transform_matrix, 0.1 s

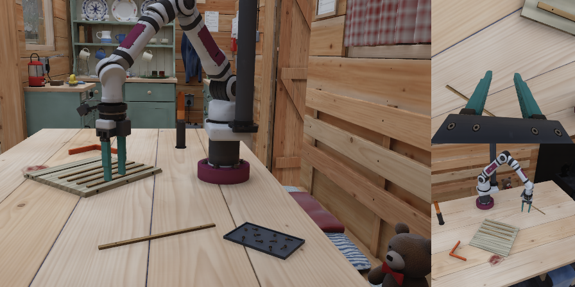R 311 264 858, 0 -1 -100, -51 -86 1, 44. Camera 188 1221 1149, -13 -97 -22, -99 12 2
matrix: 0.863 -0.506 -0.004 0.311 -0.506 -0.863 -0.015 0.264 0.004 0.015 -1.000 0.858; gripper: 0.044

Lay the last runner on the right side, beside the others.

matrix: 0.957 -0.290 -0.004 0.296 -0.290 -0.957 -0.004 0.313 -0.003 0.005 -1.000 0.858
